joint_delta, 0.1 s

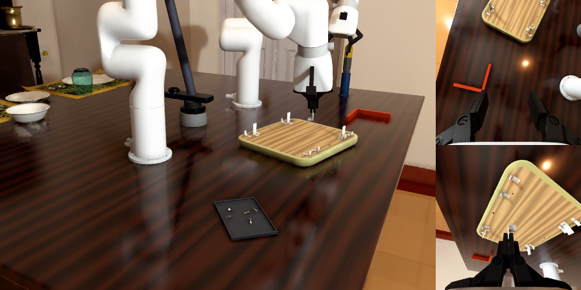R joints 99 -3 -75 132 18 43 87, 463 -106 160, 0 28 -96, -97 -24 -7, 0. L joints 68 -75 -65 131 -35 85 -55, 404 383 251, 1 -51 -86, -98 -16 9, 66. Camera 766 -1201 454, -45 82 -35, 88 48 0

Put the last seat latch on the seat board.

R494618497466544546615499 L479525507446477562475500
